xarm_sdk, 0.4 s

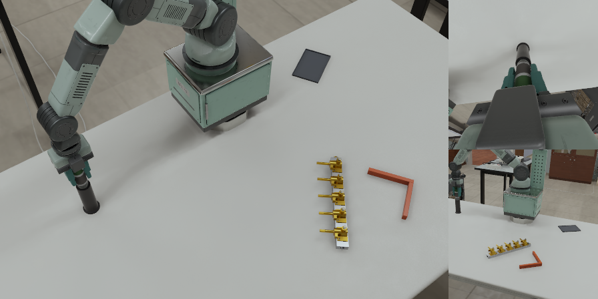R 100 -516 157, -1 0 -100, 0 -100 0, 32. Camera 962 -648 1276, -50 35 -79, 57 82 0
arm.set_servo_cartesian([100.1, -516.3, 156.6, -179.7, 0.3, -0.2])
arm.set_gripper_position(289)

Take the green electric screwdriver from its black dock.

arm.set_servo_cartesian([100.7, -516.6, 210.1, -180.0, 0.1, -0.1])
arm.set_gripper_position(199)
